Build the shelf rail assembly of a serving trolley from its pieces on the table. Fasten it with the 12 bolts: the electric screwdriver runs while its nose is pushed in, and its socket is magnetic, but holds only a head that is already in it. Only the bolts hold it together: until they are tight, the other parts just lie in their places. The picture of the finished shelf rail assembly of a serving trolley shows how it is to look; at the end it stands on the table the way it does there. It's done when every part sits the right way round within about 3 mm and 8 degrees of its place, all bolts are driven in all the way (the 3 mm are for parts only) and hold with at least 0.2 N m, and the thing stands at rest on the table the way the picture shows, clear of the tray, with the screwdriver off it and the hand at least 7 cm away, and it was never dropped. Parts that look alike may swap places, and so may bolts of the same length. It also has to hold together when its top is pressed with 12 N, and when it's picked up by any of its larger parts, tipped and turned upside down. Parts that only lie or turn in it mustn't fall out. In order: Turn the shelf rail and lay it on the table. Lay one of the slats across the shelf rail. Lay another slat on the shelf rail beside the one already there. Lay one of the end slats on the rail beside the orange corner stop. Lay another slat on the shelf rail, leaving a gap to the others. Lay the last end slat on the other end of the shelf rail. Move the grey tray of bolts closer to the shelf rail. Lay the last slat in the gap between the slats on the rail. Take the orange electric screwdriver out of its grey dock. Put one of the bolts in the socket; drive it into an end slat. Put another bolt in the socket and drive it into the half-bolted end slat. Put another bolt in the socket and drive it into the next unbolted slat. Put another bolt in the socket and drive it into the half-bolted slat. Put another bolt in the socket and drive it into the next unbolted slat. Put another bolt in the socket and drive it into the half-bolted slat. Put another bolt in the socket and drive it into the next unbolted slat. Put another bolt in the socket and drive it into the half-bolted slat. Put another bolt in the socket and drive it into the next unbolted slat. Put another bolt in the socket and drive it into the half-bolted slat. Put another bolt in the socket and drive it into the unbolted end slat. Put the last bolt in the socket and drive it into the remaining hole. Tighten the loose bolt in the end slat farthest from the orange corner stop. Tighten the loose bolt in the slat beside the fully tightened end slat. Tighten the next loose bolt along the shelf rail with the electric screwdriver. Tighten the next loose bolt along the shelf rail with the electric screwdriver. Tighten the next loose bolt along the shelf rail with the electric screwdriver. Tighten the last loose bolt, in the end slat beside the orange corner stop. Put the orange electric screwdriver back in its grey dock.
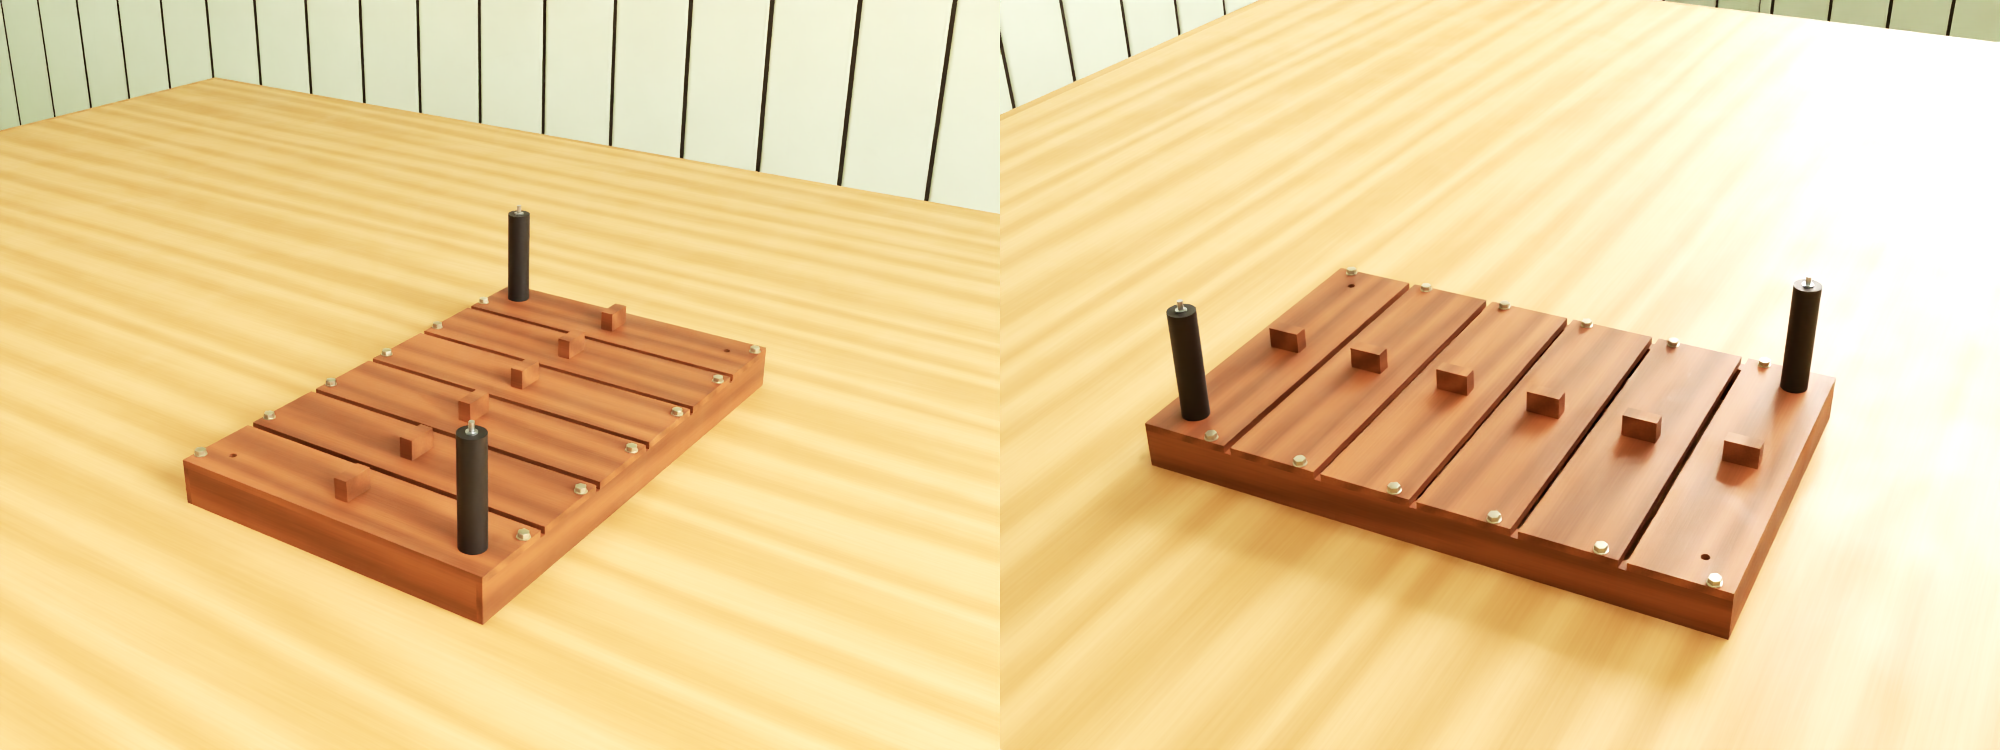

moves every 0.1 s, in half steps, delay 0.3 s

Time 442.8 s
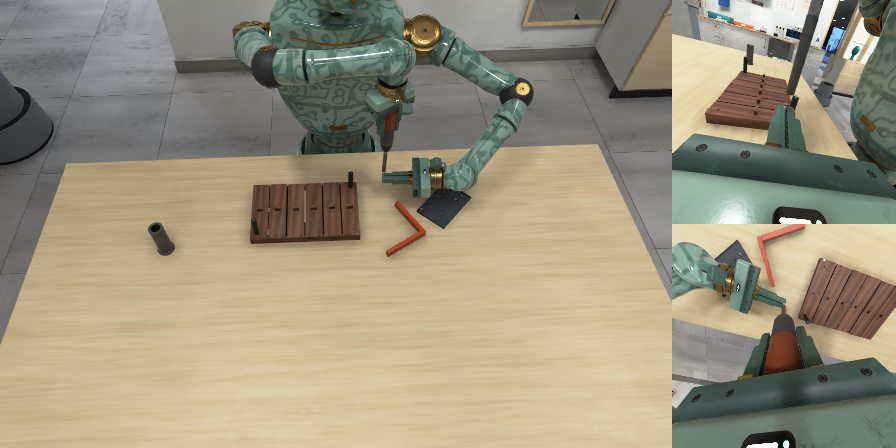C555 R532727480500600498414498448034e460685493 L530771483401508507507499600001e625739530

L499488502
L499486502498500499509
L499484502
L500484500500500500500
L500484500
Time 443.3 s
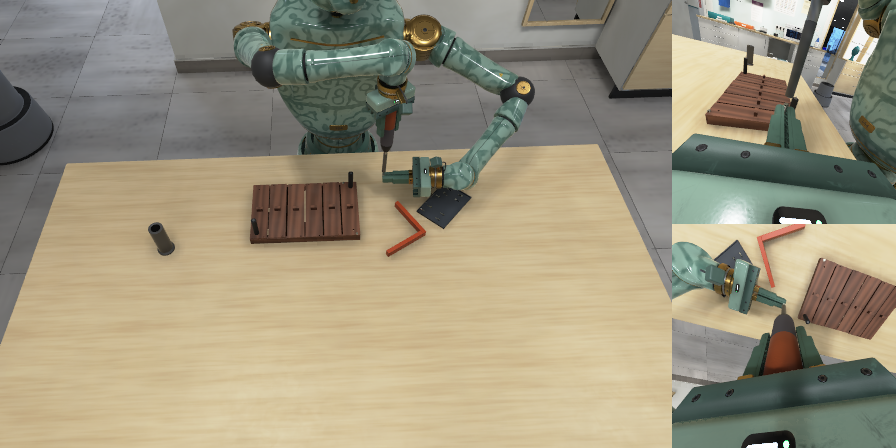C555 R532727480500600498414498448034e460685493 L530770483401508507507499600002e626738530

L499486502
L499484504
L499484504
R499502502 L499486502
hold
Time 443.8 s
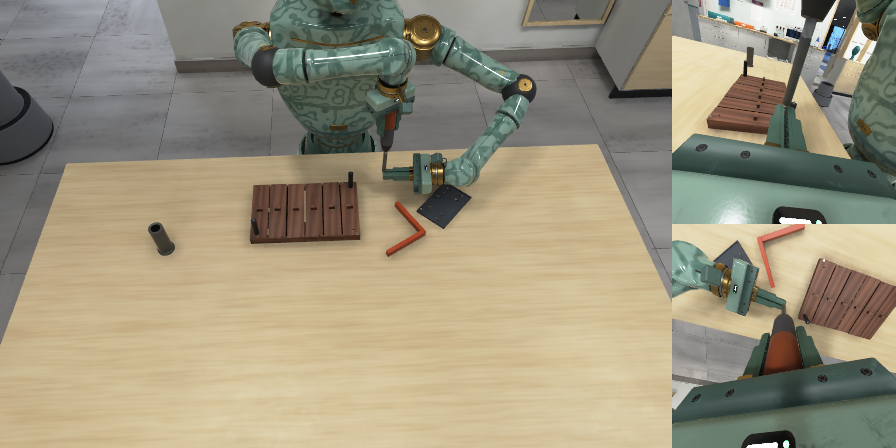C555 R532726480500600498414498448034e460685493 L530767483401509507507499600003e626736531

L498496499
L498502499
L500506500
hold
L499502502
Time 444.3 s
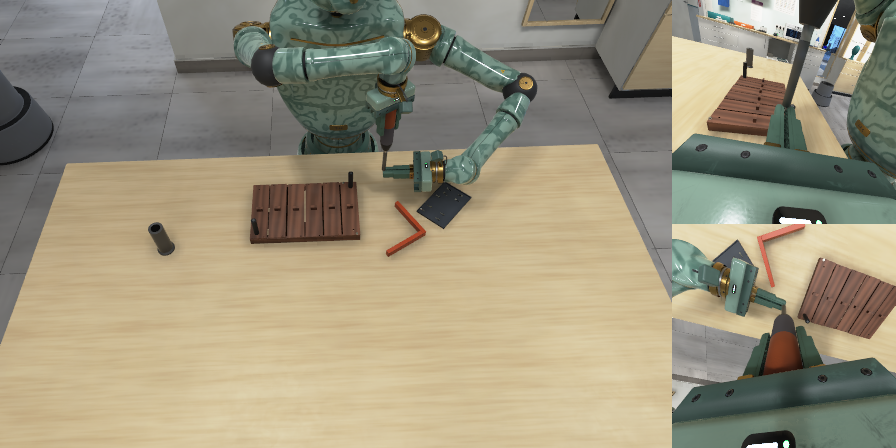C555 R531726481499600498415498448034e460684493 L530765483401509507507500600003e627736531

hold
hold
hold
hold
hold
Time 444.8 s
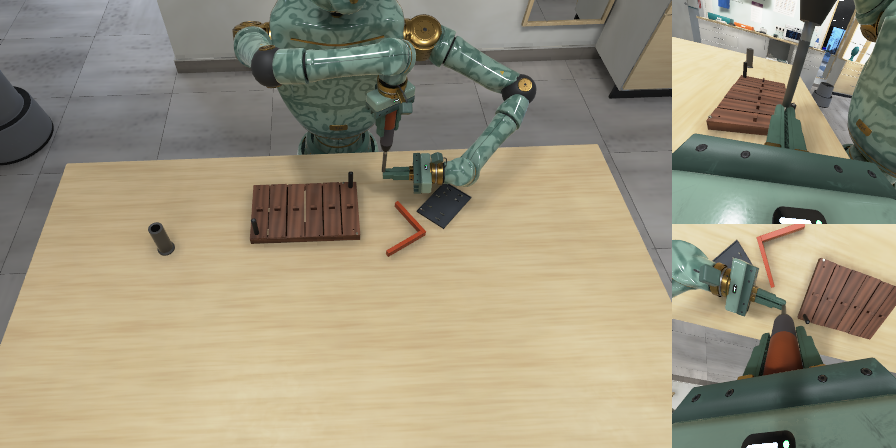C555 R531727481499600497414498448034e460685493 L530767483401508507507500600002e626736531

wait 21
L499500502500500500518
hold
hold
hold
hold
R499494502
R497490501
R494488498
R487490489
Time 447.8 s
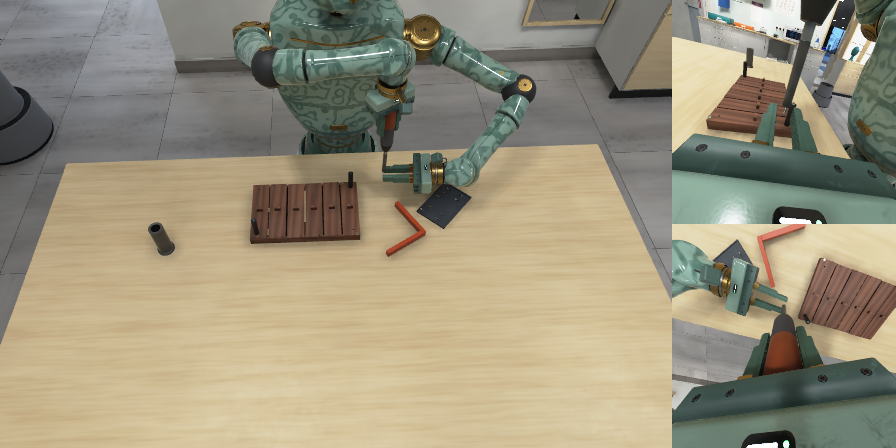C555 R532727481500600498415498448034e460685493 L530767483401508507507500600020e626736531

R472498472
R457506457 L498500499
R446520446 L490504492498500493500
R438530443 L481510484500500485500
R438534439 L464522466498500471500
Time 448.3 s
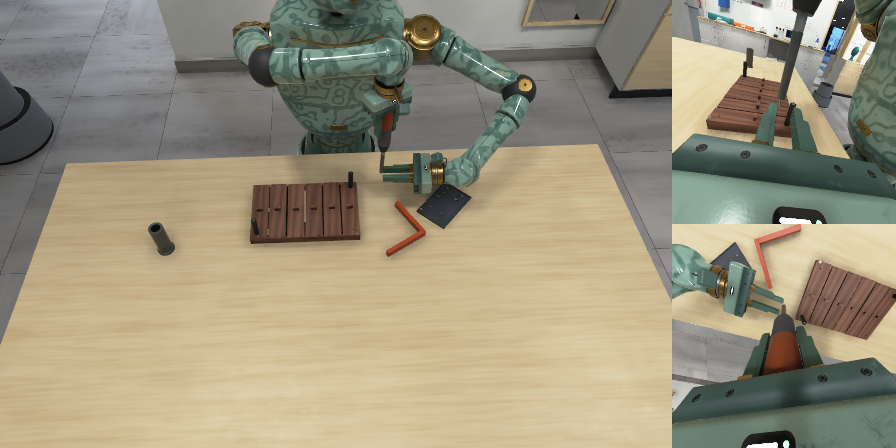C555 R529726478500600498415498448034e457684492 L530767483401508507507500600020e626736531

R437534436 L446534451497500458500
R439532437 L435542442496500449500
R441532438 L435544440497500447500e433444403
R447534445 L445544448496498455500
R453536451 L458542460497498464500
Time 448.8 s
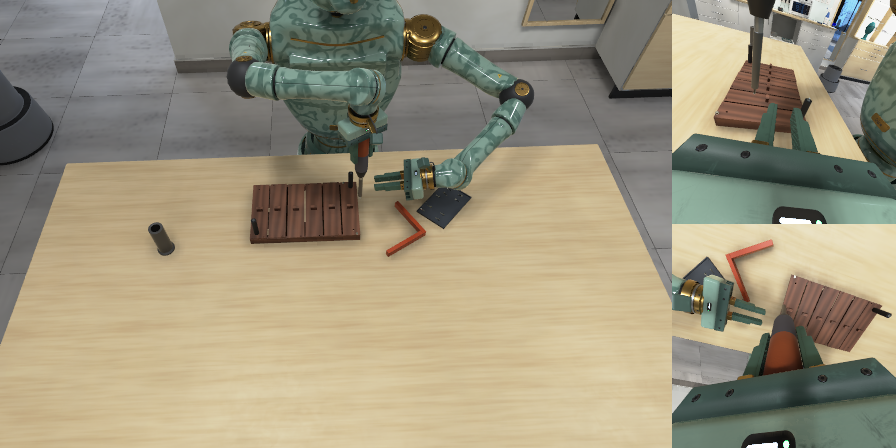C555 R513734462500600498415499448034e444689488 L522772476404527507507499600020e622734521

R466532467e480530492 L470538477498498478500
R479524481 L482530491
R491516494 L490520498499500497500
R497510501 L495514502
R499504502
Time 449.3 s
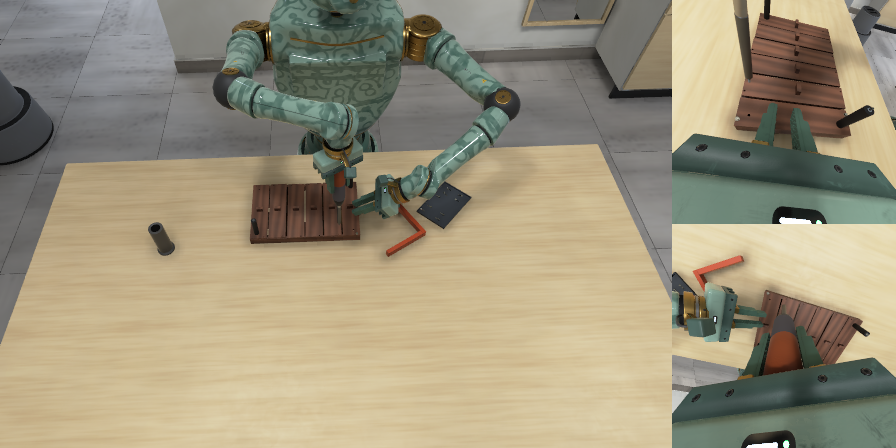C555 R500744448500600498415499448034e436696485 L509783464419559506507499600020e605725502

hold
hold
hold
hold
hold
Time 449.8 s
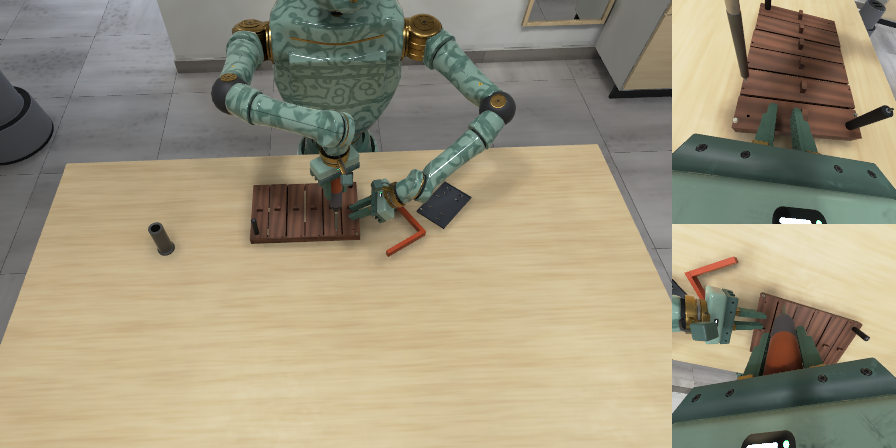C555 R498747447499600498414498448034e435698485 L507787464420560506507499600020e603726501

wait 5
R502498501
R505502498
R506506496
R504506495
R501506498
R500504500
R499504502
R501504503
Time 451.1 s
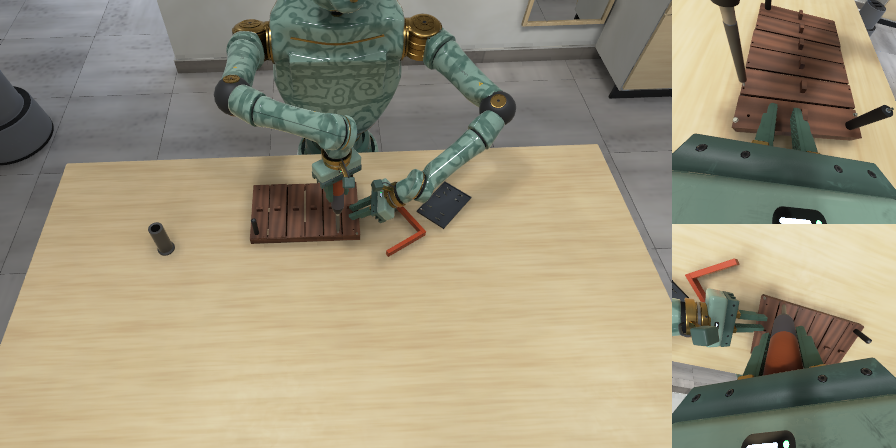C555 R500749446499600498415498448034e437699485 L507787464420560506507499600020e603726501

R501504503
R501502503
R499502502
hold
R499498502
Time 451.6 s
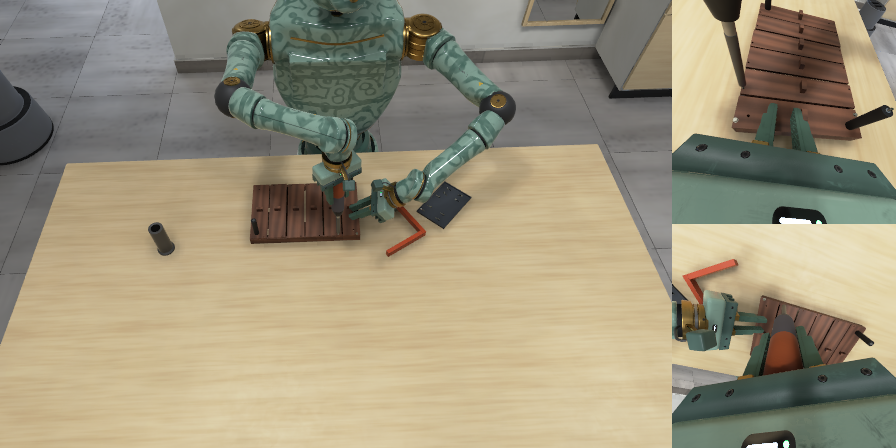C555 R500751446499600498414498448034e437701484 L507787464420560506507499600020e603726501

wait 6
R500498500
R500500500
R499504502
R498502499
hold
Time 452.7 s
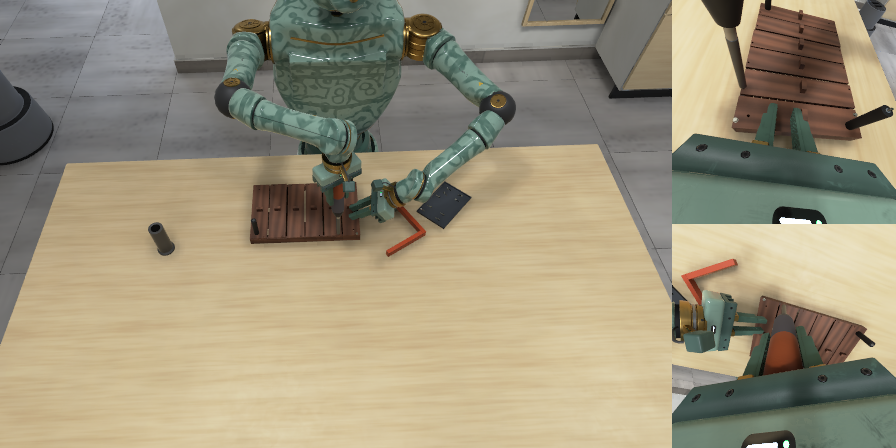C555 R500752446500600498414498448034e437701484 L507787464420560506507499600020e603726501

R501502498
R503502499
R504502501
R502500505
R499500504
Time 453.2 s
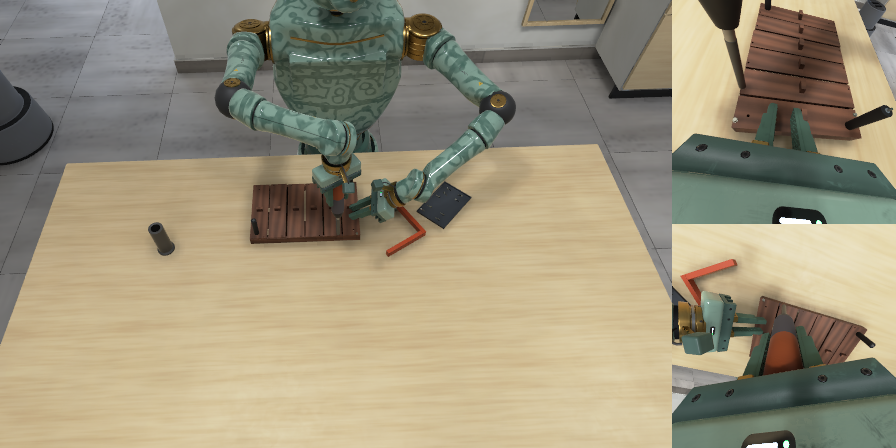C555 R500752445500600498415499448034e437701484 L507787464420560506507499600020e603726501

R497500503
R495500502
R496500499
R497500497
R500500496
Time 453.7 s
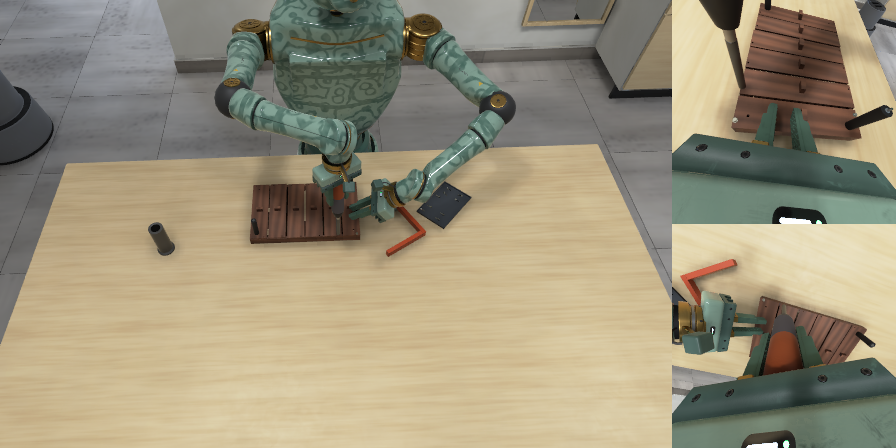C555 R500752446500600497415498448034e436701484 L507787464420560506507499600020e603726501

R503500499
R504500500
R504500501
R500502504
R499504504
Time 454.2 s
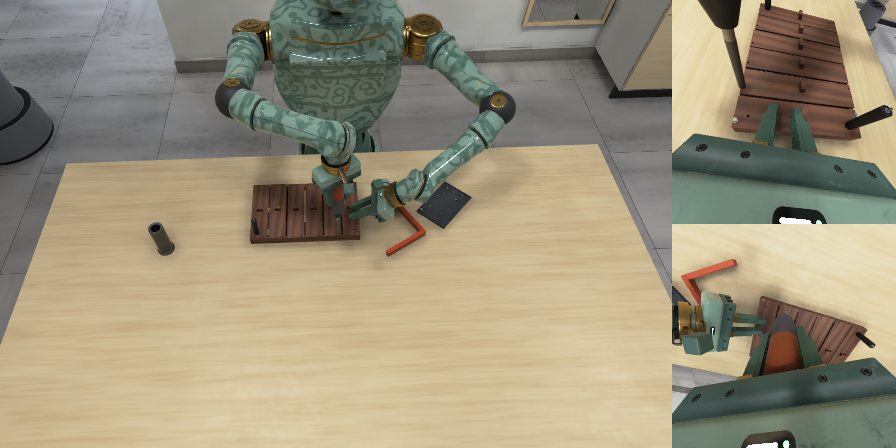C555 R499752445500600499415499448034e437701484 L507787464420560506507499600020e603726501

R499508502
R500512500
R500512500
R500510500
R500510500
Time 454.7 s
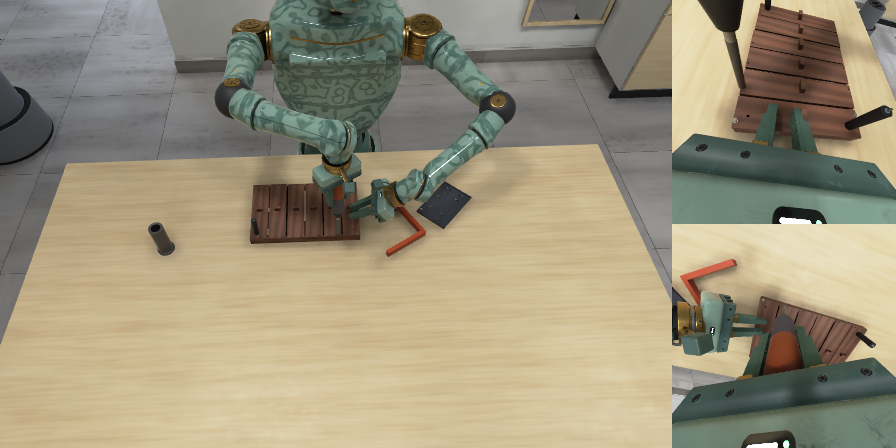C555 R500753446500600498414498448034e437702484 L507787464420560506507499600020e603726501

hold
R500512500
hold
hold
hold
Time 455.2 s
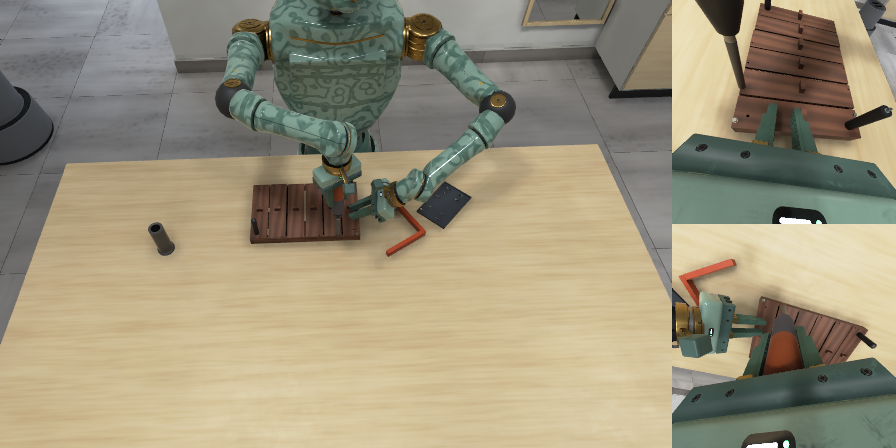C555 R500753446499600498414498448034e437702484 L507787464420560506507499600020e603726501

hold
hold
R500512500
hold
hold
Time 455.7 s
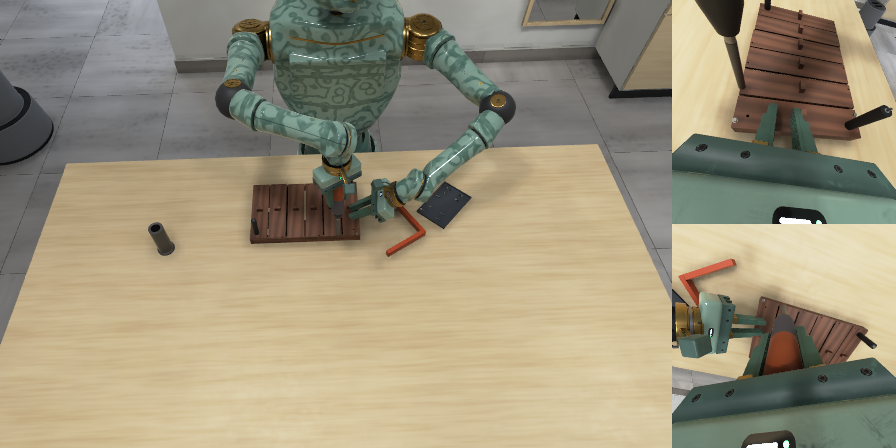C555 R500754446499600498414498448034e437702484 L507787464420560506507499600020e603726501

hold
hold
hold
hold
R500504500
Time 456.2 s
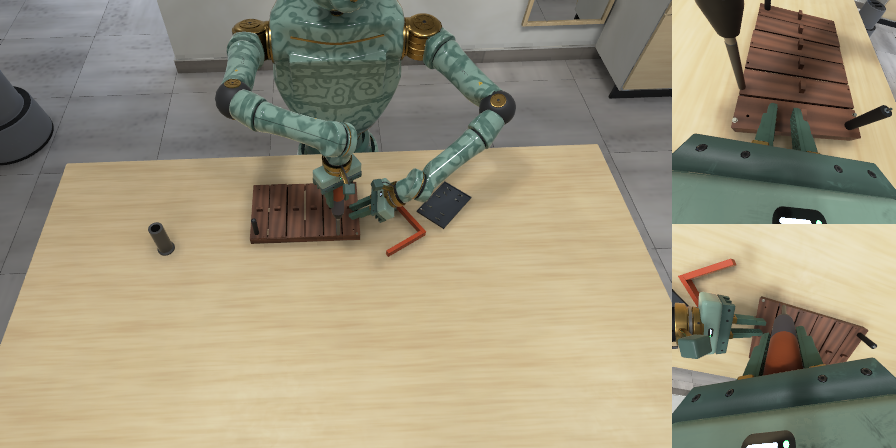C555 R500754446499600498414498448034e437702484 L507787464420560506507499600020e603726501

R498496499
R498494499
R500494500
R500496500
hold
